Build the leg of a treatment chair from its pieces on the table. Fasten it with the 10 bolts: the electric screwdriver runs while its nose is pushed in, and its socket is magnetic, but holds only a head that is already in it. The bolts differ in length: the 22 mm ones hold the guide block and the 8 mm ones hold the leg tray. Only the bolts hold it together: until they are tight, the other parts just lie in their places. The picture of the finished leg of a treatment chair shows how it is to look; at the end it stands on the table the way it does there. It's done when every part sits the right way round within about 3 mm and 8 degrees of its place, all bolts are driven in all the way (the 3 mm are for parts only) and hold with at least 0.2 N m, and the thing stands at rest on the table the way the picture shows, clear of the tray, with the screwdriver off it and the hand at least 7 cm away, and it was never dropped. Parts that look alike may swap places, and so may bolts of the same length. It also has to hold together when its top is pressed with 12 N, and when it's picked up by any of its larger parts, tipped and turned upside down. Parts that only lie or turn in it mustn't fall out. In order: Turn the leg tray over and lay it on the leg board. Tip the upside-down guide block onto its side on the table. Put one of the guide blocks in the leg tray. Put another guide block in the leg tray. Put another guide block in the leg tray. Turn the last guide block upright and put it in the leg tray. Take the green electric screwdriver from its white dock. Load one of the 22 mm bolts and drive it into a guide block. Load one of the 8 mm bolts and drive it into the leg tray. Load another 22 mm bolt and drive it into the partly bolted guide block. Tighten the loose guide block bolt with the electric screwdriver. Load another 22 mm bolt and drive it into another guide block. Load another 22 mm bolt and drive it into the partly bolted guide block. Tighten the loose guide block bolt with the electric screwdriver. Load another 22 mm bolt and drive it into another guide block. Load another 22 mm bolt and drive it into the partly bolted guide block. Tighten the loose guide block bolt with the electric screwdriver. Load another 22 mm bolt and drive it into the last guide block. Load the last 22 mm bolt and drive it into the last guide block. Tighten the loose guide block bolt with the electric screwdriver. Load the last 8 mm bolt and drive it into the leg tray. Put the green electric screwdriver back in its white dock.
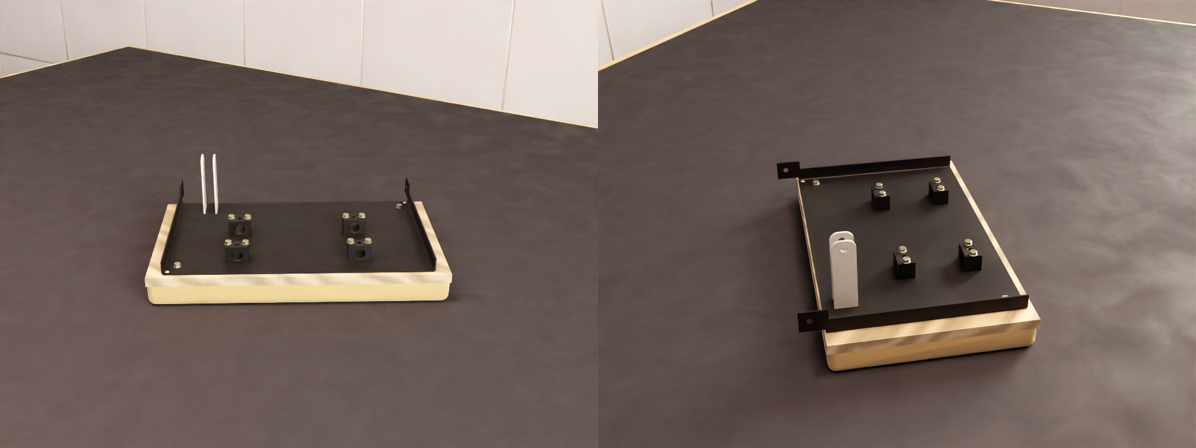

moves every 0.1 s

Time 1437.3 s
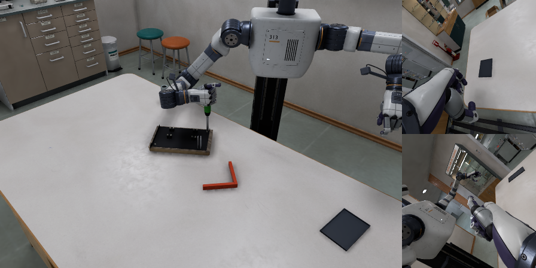C536 R515655547574492567567496426000t554600578i523535561m505528562r489529566l472541574e479679611 L648652460500600500528500596029t516483607i516423607m506456574r490460566l479461559e717610540

R499493500
R499488500
R500482500
R500484500
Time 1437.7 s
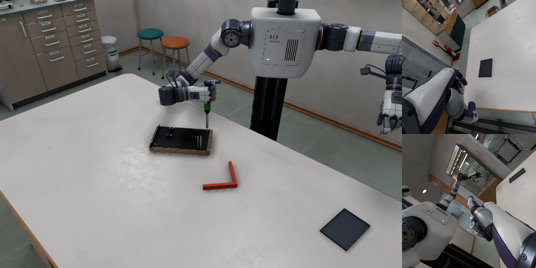C536 R515650547574492567567496426000t554600578i523535561m505528562r489529566l472541574e477678610 L648652460500600500528500596029t516483607i516423607m506456574r490460566l479461559e717610540

hold
hold
hold
hold
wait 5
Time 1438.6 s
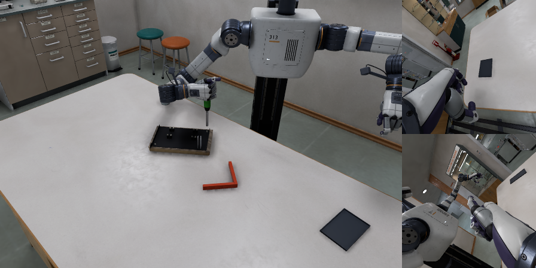C536 R515648547574492567567496426000t554600578i523535561m505528562r489529566l472541574e477677610 L648652460500600500528500596029t516483607i516423607m506456574r490460566l479461559e717610540

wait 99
R501498500
R503493499498500501500
R506486497496500502500
R516481491496501502500
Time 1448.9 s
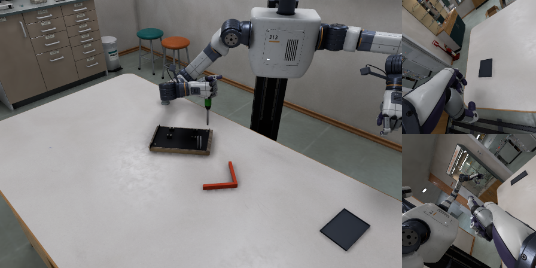C536 R516645546574495567567494426000t554600578i523535561m505528562r489529566l472541574e476677609 L648652460500600500528500596029t516483607i516423607m506456574r490460566l479461559e717610540

R526480485
R536481481499503501500
R540482479500504500500
R543483478501504500500
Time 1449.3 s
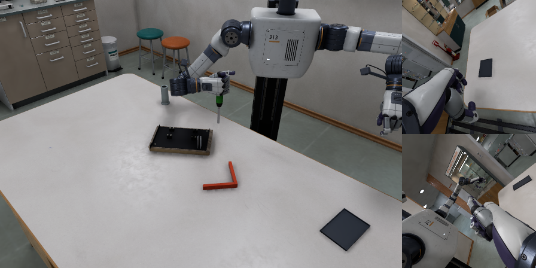C536 R528639540576496565565494424000t554600578i523535561m505528562r489529566l472541574e476678601 L648652460500600500528500596029t516483607i516423607m506456574r490460566l479461559e717610540

R543484477501504499500
R543483477501504499500
R543483477501504499500
R543483477501504500500
